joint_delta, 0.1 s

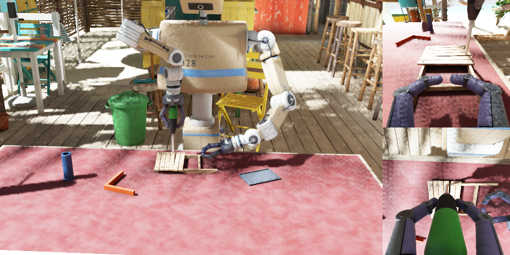R joints 109 5 -117 127 -60 0 117, 257 -121 162, 0 -2 -100, 0 100 -2, 28, tips 0 -22 146, 0 22 146. L joints 20 23 -43 76 -52 11 98, 322 6 54, 5 -94 -34, -100 -5 0, 12, tips 0 14 130, 0 -14 131. Torso joints 538. Base. Camera 1936 49 828, -93 -5 -37, -5 100 0

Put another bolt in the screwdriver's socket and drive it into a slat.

R497499498499501497499485t500527488i500461479 L500500500500500500500499t500500500i500500500 B500500500
